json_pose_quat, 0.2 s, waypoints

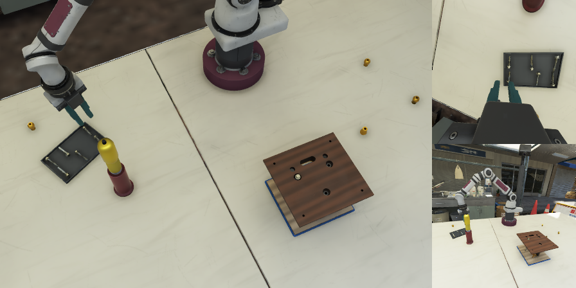R 26 -428 60, -1 11 -99, 33 -94 -11, 19. Camera 719 -395 1005, -45 21 -87, 43 90 0
{"arm": {"position": [0.026, -0.428, 0.060], "rotation": [0.055, -0.984, -0.168, -0.003], "gripper": 0.019}}

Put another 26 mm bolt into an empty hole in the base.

{"arm": {"position": [0.023, -0.443, 0.038], "rotation": [0.043, -0.982, -0.181, 0.008]}}
